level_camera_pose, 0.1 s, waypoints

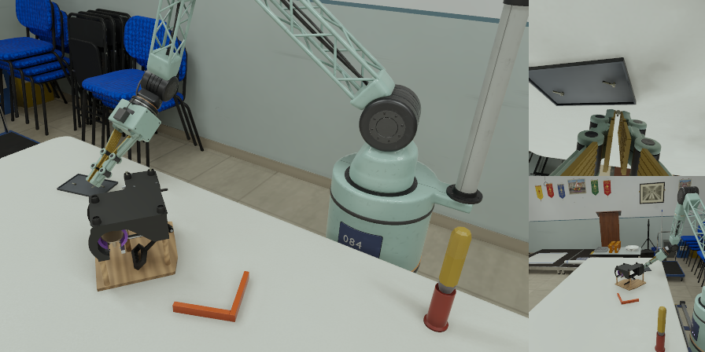R -476 647 1114, -48 64 -59, 78 2 -62, 6. Base. Camera 1461, 1 49 87, 100 -2 0
R381662528452564441578502438006 B500500500

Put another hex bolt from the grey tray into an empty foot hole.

R386652523454565439585511448007
